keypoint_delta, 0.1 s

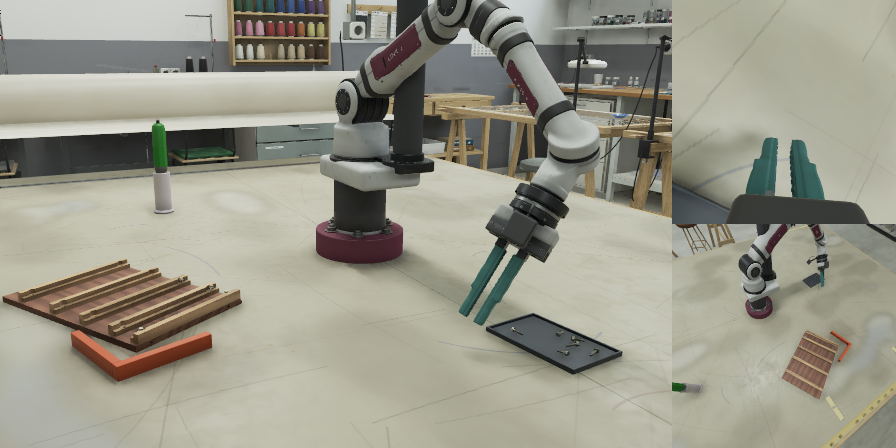R 179 322 763, -51 84 -19, -78 -35 51, 10. Camera 379, 0 26 97, 100 0 0

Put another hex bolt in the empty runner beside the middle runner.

R548500500508496481510503487
